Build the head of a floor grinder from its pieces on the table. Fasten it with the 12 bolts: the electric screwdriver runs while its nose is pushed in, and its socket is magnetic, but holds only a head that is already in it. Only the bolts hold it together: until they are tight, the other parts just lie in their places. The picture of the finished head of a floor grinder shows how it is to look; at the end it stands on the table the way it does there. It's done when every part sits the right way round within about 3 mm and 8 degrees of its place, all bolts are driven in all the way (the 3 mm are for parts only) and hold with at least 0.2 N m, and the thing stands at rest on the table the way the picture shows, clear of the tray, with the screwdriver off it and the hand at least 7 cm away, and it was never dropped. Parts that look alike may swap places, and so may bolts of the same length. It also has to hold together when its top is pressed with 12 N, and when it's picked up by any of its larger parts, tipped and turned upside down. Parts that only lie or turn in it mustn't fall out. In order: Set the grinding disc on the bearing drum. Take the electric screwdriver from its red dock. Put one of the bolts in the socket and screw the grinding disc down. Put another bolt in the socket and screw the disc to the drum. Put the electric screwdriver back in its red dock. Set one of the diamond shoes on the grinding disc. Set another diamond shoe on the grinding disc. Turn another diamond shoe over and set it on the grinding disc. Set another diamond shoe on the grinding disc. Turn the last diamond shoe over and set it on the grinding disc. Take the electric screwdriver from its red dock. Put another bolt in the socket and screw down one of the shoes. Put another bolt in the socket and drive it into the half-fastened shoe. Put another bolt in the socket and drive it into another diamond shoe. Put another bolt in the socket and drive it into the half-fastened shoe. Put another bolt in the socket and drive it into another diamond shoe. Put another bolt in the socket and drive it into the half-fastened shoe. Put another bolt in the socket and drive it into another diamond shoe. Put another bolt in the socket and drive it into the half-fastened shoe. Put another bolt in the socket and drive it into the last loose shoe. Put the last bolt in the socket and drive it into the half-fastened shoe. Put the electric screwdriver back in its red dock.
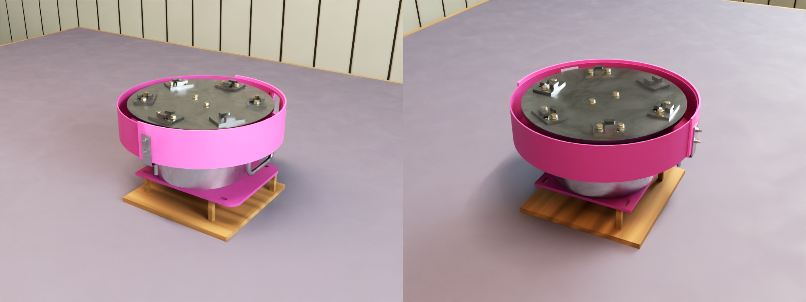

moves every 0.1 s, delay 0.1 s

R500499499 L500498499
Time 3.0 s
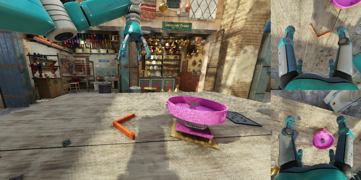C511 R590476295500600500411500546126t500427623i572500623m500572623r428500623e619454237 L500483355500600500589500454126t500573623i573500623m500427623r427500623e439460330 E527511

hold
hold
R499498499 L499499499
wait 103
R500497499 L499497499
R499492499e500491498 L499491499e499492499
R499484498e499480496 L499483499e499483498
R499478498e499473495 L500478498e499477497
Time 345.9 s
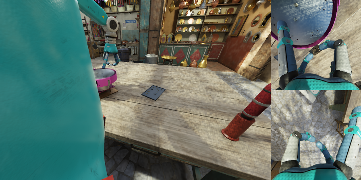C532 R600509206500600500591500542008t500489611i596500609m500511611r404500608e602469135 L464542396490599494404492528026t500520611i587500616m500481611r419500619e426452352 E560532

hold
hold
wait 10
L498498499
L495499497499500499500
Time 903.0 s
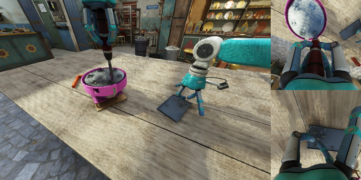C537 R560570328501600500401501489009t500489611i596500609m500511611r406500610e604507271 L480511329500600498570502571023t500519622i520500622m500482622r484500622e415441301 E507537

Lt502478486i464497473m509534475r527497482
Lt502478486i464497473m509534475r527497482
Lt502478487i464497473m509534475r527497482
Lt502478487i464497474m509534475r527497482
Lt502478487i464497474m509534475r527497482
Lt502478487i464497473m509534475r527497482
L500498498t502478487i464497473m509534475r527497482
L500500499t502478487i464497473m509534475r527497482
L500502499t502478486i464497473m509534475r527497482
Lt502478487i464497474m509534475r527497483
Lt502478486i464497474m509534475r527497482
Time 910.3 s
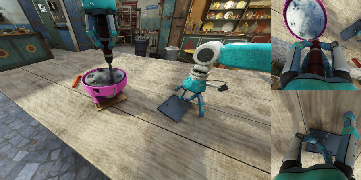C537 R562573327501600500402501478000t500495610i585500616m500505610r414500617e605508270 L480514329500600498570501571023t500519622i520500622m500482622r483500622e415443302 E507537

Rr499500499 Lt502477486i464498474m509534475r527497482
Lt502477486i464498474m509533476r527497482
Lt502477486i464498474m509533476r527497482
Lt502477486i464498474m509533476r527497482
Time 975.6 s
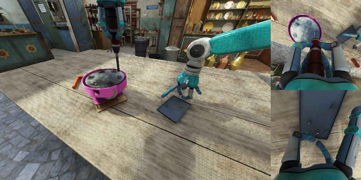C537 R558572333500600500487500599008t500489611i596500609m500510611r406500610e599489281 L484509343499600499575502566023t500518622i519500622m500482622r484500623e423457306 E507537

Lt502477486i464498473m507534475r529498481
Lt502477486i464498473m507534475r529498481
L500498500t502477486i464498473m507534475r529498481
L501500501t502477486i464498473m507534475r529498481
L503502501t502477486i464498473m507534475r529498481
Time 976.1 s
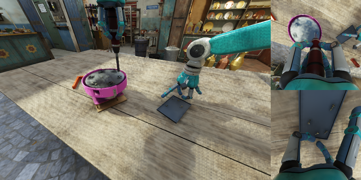C537 R558572333500600500487500599008t500489611i596500609m500510611r406500610e599489281 L484509344499600499575501566023t500518622i519500622m500482622r484500623e423457306 E507537

L502502500t502477486i464498473m507534475r529498481
L501501499t502477486i464498473m507534475r529498481
L500500499t502477486i464498473m507534475r529498481
L500500499t502477486i464498473m507534475r529498481
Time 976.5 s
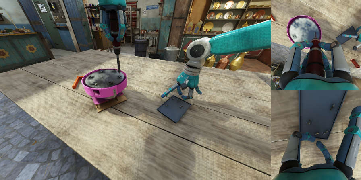C537 R558572333500600500487500599008t500489611i596500609m500510611r406500610e599489281 L485511344499600499575502566023t500518622i519500622m500482622r484500623e424457307 E507537

L500501499t502477486i464498473m507534475r529498481
L500502499t502477486i464498473m507534475r529498481
Lt502477486i464498473m507534475r529498481
Lt502477486i464498474m507534476r529498481
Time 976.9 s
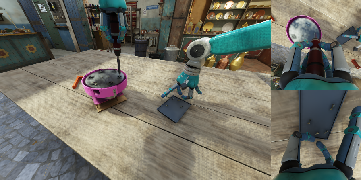C537 R558572333500600500487500599008t500489611i596500609m500510611r406500610e599489281 L485512345499600499575501566023t500518622i519500622m500482622r484500623e424458307 E507537

Lt502477486i464498474m507534476r529498481
Lt502477485i464498473m507534475r529498480
Lt502477486i464498473m507534475r529498481
Lt502477486i464498474m507534476r529498481
Lt502477486i464498474m507534475r529498481
Lt502477486i464498474m507534476r529498481
Lt502477486i464498474m507534476r529498481
Lt502477486i464498474m507534476r529498481
Lt502477485i464498473m507534475r529498480
Lt502477485i464498473m507534475r529498480
L500498499t502477486i464498474m507534475r529498481
L500496499t502477486i464498474m507534475r529498481
L500494499t502477486i464498474m507534475r529498481
L500494498t502477486i464498473m507534475r529498481
Lt502477486i464498473m507534475r529498481
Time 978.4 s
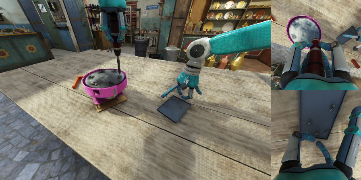C537 R558572333500600500487500599008t500489611i596500609m500510611r406500610e599489281 L485511344499600499575502566023t500518622i519500622m500482622r484500622e424458307 E507537

L500498498t502477485i464498473m507534475r529498480
L500499498t502477485i464498473m507534475r529498480
L500501498t502477486i464498474m507534475r529498481
L500501499t502477486i464498474m507534475r529498481
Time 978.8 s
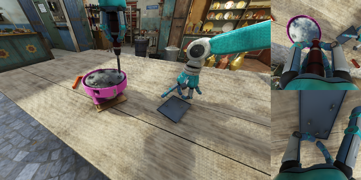C537 R558572333500600500487500599008t500489611i596500609m500510611r406500610e599489281 L485511344499600499575502566023t500518622i519500622m500482622r484500622e423458307 E507537

Lt502477485i464498473m507534475r529498480
Lt502477485i464498473m507534475r529498480
L500498498t502477485i464498473m507534475r529498480
Lt502477486i464498474m507534475r529498481
Lt502477486i464498474m507534475r529498481
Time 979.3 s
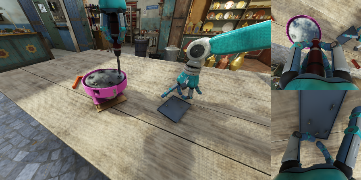C537 R558572333500600500487500599008t500489611i596500609m500510611r406500610e599489281 L485512344499600499575502566023t500518622i519500622m500482622r484500622e423458307 E507537

Lt502477486i464498474m507534475r529498481
Lt502477486i464498473m507534475r529498480
Lt502477486i464498473m507534475r529498480
Lt502477485i464498473m507534475r529498480
Lt502477486i464498474m507534476r529498481
L500498499t502477486i464498474m507534476r529498481
L500499499t502477486i464498473m507534475r529498480
Lt502477486i464498473m507534475r529498480
Lt502477486i464498473m507534475r529498480
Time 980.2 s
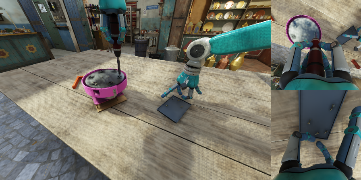C537 R558572333500600500487500599008t500489611i596500609m500510611r406500610e599489281 L485513344499600499575502566023t500518622i519500622m500482622r484500622e423458307 E507537

Lt502477486i464498474m507534475r529498481
Lt502477486i464498474m507534475r529498481
Lt502477486i464498473m507534475r529498480
L500498499t502477486i464498473m507534475r529498480
Lt502477486i464498473m507534475r529498480
Lt502477486i464498474m507534475r529498480
Lt502477486i464498474m507534475r529498480
Lt502477486i464498473m507534475r529498480
L500500499t502477486i464498473m507534475r529498480
L500502499t502477486i464498473m507534475r529498480
Lt502477486i464498474m507534475r529498480
Lt502477486i464498474m507534475r529498480
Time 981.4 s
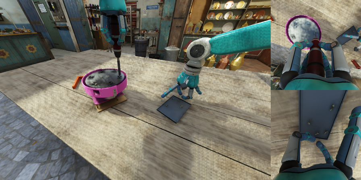C537 R558572333500600500487500599008t500489611i596500609m500510611r406500610e599489281 L485513344499600499575501566023t500518622i519500622m500482622r484500622e424459307 E507537

Lt502477486i464498474m507534475r529498480
Lt502477486i464498474m507534475r529498480
L500501498t502477486i464498474m507534475r529498480
L500502498t502477486i464498474m507534475r529498480
L499502499t502477486i465498474m507534475r529498480
L499502500t502477486i465498474m507534475r529498480
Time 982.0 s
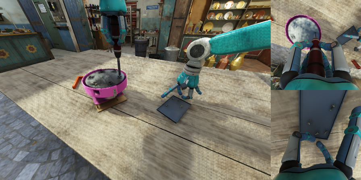C537 R558572333500600500487500599008t500489611i596500609m500510611r406500610e599489281 L485514344499600499575501566023t500518622i519500622m500482622r484500622e423459307 E507537

L499503499t502477486i464498474m507534475r529498480
Lt502477486i465498475m507534475r529498480
Lt502477486i465498475m507534475r529498480
L500503500t502477486i465498475m507534475r529498480
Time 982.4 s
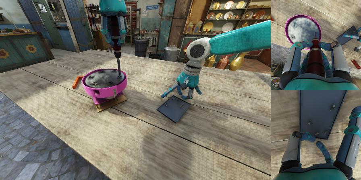C537 R558572334500600500487500599008t500489611i596500609m500510611r406500610e599489281 L485514344499600499575501566023t500518622i519500622m500482622r484500622e423459307 E507537

Lt502477486i465498475m507534475r529498480
Lt502477486i465498475m507534475r529498480
Lt502477486i465498475m507534475r529498480
L499503499t502477486i465498475m507534475r529498480
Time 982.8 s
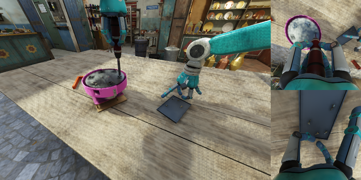C537 R558572334500600500487500599008t500489611i596500609m500510611r406500610e599489281 L485514344499600499575501566023t500518622i519500622m500482622r484500622e424459307 E507537

Lt502477486i465498475m507534475r529498480
Lt502477486i465498475m507534475r529498480
R499501500500501500500 Lt502477486i465498475m507534475r529498480
R499505500500503500500 L499503499t502477486i465499475m507534475r529498480
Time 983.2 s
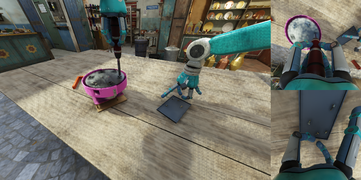C537 R558572334500600500487500599008t500489611i596500609m500510611r406500610e599489281 L485514344499600499575501566023t500518622i519500622m500482622r484500622e424460307 E507537

R499507500500505500500 Lt502477486i465499475m507534475r529498480
R499508499500505500500 Lt502477486i465499475m507534475r529498480
R499508499500504500500 Lt502477486i465499475m507534475r529498480
R499507499500504500500 L499503499t502477486i465499475m507534475r529498480
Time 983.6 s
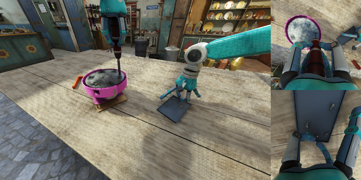C537 R558576333500600500493500600008t500489611i596500609m500510611r406500610e597491281 L485515344499600499575501566023t500518622i519500622m500482622r484500622e424460307 E507537

R499505499500503500500 Lt502477486i465499475m507534475r530498480
R499504499 Lt502477486i465499475m507534475r530498480
R499503499 Lt502477486i465499475m507534475r530498480
R500502499 L499503499t502477486i465499475m507534475r530498480
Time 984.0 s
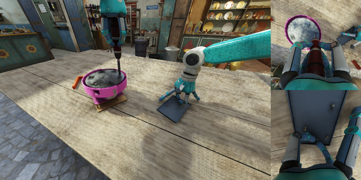C537 R557579333500600500497500600008t500489611i596500609m500510611r406500610e596494281 L485515344499600499575501566023t500518622i519500622m500482622r484500622e423460307 E507537

R500502500 Lt502477486i465499475m507534475r530498480
R500503500 Lt502477486i465499475m507534475r530498480
R500503500m500501501 Lt502477486i465499475m507534475r530498480
Lt502477486i465499475m507534475r530498480
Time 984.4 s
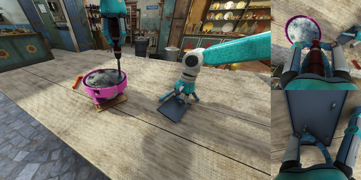C537 R557580334500600500497500600006t500490611i596500609m500509610r406500610e595494281 L485515344499600499575501566023t500518622i519500622m500482622r484500622e423460307 E507537

Rt500502500m500500502r498500498 L500504500t502477486i465499475m507534475r530498480
Rt500504501m500497502 Lt502477486i465499475m507534475r530498480
Lt502477486i465499475m507534475r530498480
Rt500504501m500497502 L499503500t502477486i465499475m507534475r530498480
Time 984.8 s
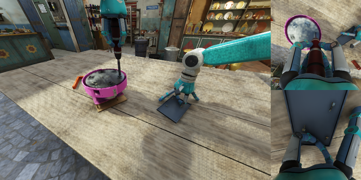C537 R557580334500600501497499600001t500493611i596500609m500507610r406500611e595495281 L485515344499600499575501566023t500518622i519500622m500482622r484500622e424460307 E507537

Rt500504500m500496501 Lt502477486i465499475m507534475r530498480
Rt500502498i499500501m500497497r498500498 Lt502477486i465499475m507534475r530498480
Rt500502497i496500503m500495495r500500499 Lt502477486i465499475m507534475r530498480
R501500498i495500504r501500501 L499504500t502477486i465499475m507534475r530498480
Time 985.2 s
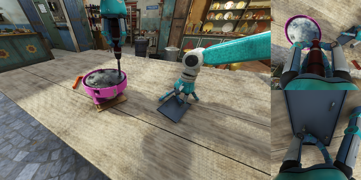C537 R557580334500600501497499600000t500495611i596500609m500506611r407500611e595494281 L485515344499600499575501566023t500518622i519500622m500482622r484500622e424460307 E507537

R501495497i495500504m500496497r501500501 Lt502477486i465499475m507534475r530498480
R501488498t500503498i496500503m500495497r501500500 L499503499t502477486i465499475m507534475r530498480
R500482500t500504498i495500503r501500501 Lt502477486i465499475m507534475r530498480
R500485501t500504497i495500504m500494496r502500501 Lt502477486i465499475m507534475r530498480
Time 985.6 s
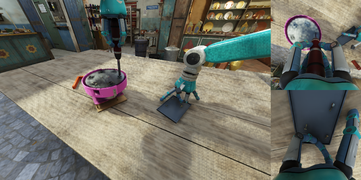C537 R558576333500600500497500600000t500494611i589500614m500506610r409500613e597492281 L485515344499600499575501566023t500518622i519500622m500482622r484500622e423460307 E507537

Rt500505496i495500503m500492495r505500504 Lt502477486i465499475m507534475r530498480
Rt500506496i496500503m500491494r505500503 Lt502477486i465499475m507534475r530498480
Rt500506495i494500503m500491493r505500504 Lt502477486i465499475m507534475r530498480
Rt500507495i494500503m500490492r502500501 L499503499t502477486i465499475m507534475r530498480
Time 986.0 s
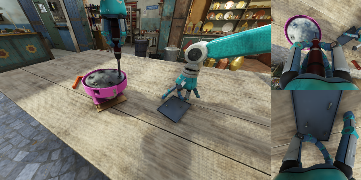C537 R558574334500600500497500600000t500495611i585500617m500506610r413500616e598491281 L485515344499600499575501566023t500519622i519500622m500482622r484500622e423460307 E507537

Rt500507494i494500503 Lt502477486i465499475m507534476r530498480
Rr499500499 Lt502477486i465499475m507534476r530498480
Ri496500502 L499504499t502477486i465499475m507534475r530498480
Lt502477486i465499475m507534475r530499480
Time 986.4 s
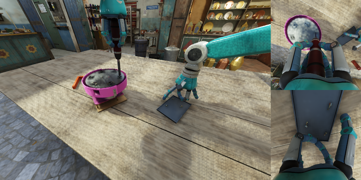C537 R558574334500600500497500600000t500495611i579500620m500506610r418500619e597491281 L485515344499600499575501566023t500519622i519500622m500482622r484500622e423460307 E507537

Ri497500502r497500498 Lt502477486i465499475m507534475r530499480
Rm500489492 Lt502477486i465499475m507534476r530499480
Lt502477486i465499475m507534476r530499480
Lt502477486i465499475m507534475r530499480
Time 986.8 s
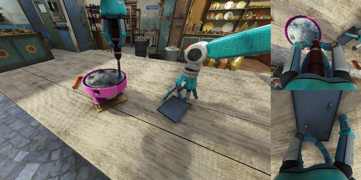C537 R558574334500600500497500600000t500495611i576500622m500505610r418500620e597491281 L485515344499600499575501566023t500518622i519500622m500482622r484500622e423460307 E507537

Lt502477486i465499475m507534475r530499480
Lt502477486i465499475m507534475r530499480
Lt502477486i465499475m507534476r530499480
Lt502477486i465499475m507534476r530499480
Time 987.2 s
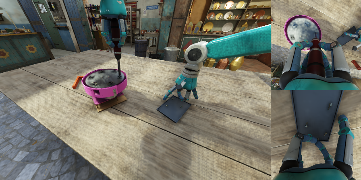C537 R558574334500600500497500600000t500495611i575500622m500505610r418500619e597491281 L485515344499600499575501566023t500519622i519500622m500482622r484500622e423460307 E507537

Lt502477486i465499475m507534476r530499480
Lt502477486i465499475m507534475r530499480
Lt502477486i465499475m507534475r530499480
Lt502477486i465499476m507534476r530499480
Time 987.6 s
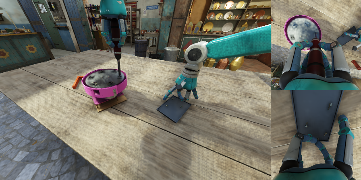C537 R558574334500600500497500600000t500495611i575500622m500505610r418500619e597491281 L485515344499600499575501566023t500519622i519500622m500482622r484500622e423460307 E507537

Lt502477486i465499476m507534476r530499480
Lt502477486i465499475m507534476r530499480
Lt502477486i465499475m507534475r530499480
Lt502477486i465499476m507534476r530499480
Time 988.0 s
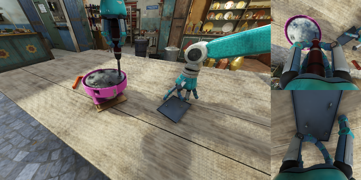C537 R558574334500600500497500600000t500495611i575500622m500505610r417500619e597491281 L485515344499600499575501566023t500518622i519500622m500482622r484500622e423460307 E507537

Lt502477486i465499476m507534476r530499480
Lt502477486i465499476m507534476r530499480
R500495499 L500502499t502477486i465499476m507534476r530499480
R499490499500500501500 L500499499t502477486i465499476m507534476r530499480
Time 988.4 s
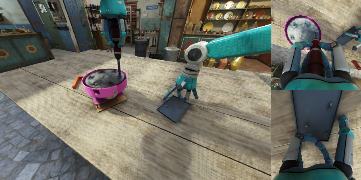C537 R558574334500600500497500600000t500495611i575500622m500505610r417500619e597491281 L485515344499600499575501566023t500518622i520500622m500482622r484500622e423460307 E507537

R497484497500501503500e509489499 L500495499t502477486i465499476m507534476r530499480
R495479493500502507500r498500499 L500491499t502476486i465499476m507534476r530499480
R492479489500503511500 L500483499t502476486i465499475m507534476r530499480
R490483485500503514500 L501470498501501499500t502476485i463499472m507534475r530499479
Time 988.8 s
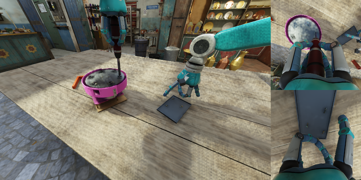C537 R556567331493600500499500600000t500495611i575500622m500505610r417500619e602488280 L485513344499600499575502566023t500519622i520500622m500482622r484500623e424459307 E507537

R488486483499504516500 L501467491501505496500t502476485i463499472m507534475r530499479
R487487484499504517500 L500471482500512492500t502476485i464499473m507534475r530499479
R485488484499504517500 L500478472501521487500t502476485i464499474m507534475r530499479
R484489483499504517500 L502486461504530481500t502476485i464499474m507534475r530499479
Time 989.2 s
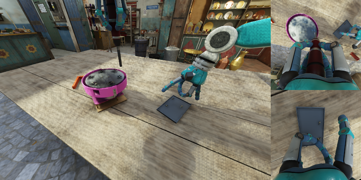C537 R550562325469595500505501600000t500495611i575500622m500505610r415500618e612488274 L486501339508600499583494555023t500519622i519500622m500482622r484500623e420454306 E507537

R484489482498504518500 L504492453508536478500t502476485i464499473m507534475r530499479
R484489482498504518500 L504496450511538476500t502476485i464499473m507534475r530499479
R485490483498503517500 L505501452513535477500t502476485i464499473m507534475r530499479
R485491483498503517500m500490492e511512485 L506506456515531478500t502476485i464499473m507534475r530499479
